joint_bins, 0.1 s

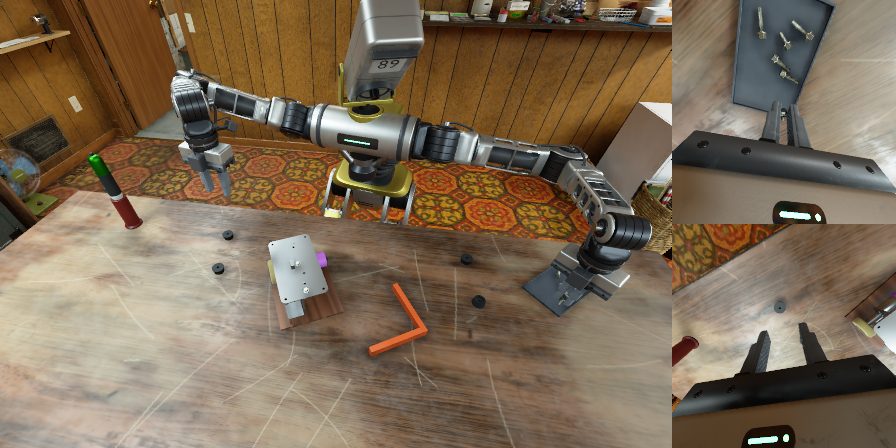R joints 134 60 -111 109 -65 100 46, 380 -280 173, 0 0 -100, 0 100 0, 41. L joints 114 96 -106 92 -93 99 141, 322 559 37, -2 1 -100, 58 82 0, 10. Torso joints 222. Base. Camera 871 215 635, -69 -25 -68, -34 94 -1

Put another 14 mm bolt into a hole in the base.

128 128 128 128 128 128 128 94 126 118 130 131 128 134 117 0 128 128 128 128
